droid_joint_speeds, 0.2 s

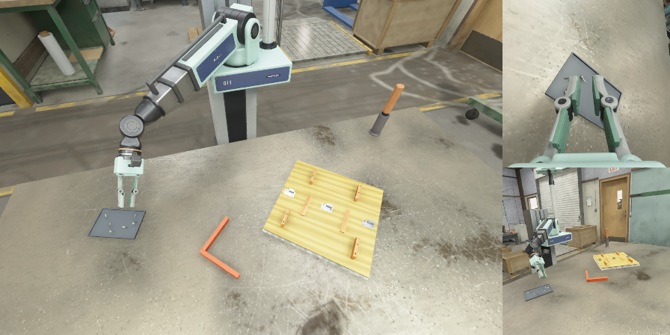R joints 49 77 52 52 47 -36 77, 585 -476 76, 78 -25 -57, 14 -82 56, 15. Torso joints 605. Base. Camera 1029 -201 670, -61 16 -77, 26 96 -1

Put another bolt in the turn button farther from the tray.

[0.08, -0.22, 0.005, 0.005, 1.10, 0.05, 0.15, 0.84, 0.000, 0.000, 0.000, 0.00]
